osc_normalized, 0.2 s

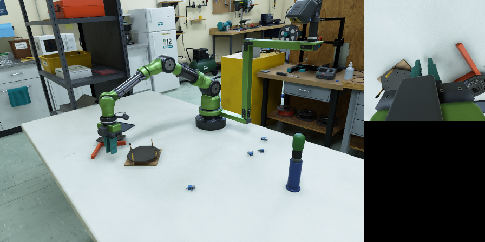R 580 -26 57, 11 4 -99, 35 -94 0, 20. Camera 946 965 590, -56 -73 -38, -77 63 -6

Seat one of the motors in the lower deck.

[-0.008, 0.254, 0.014, -0.046, -0.001, 0.360, 0.58]
